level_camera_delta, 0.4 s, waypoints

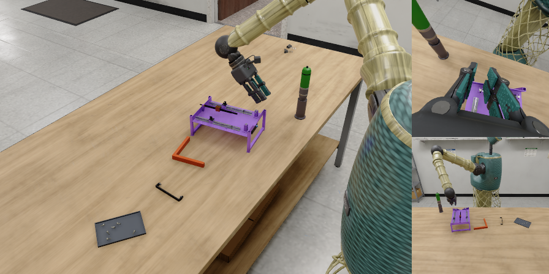R 194 773 1272, 58 76 -30, -52 7 -85, 25. Base. Camera 946, -2 61 79, 100 3 0

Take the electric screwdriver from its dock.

R522436517525527505506 B500500500
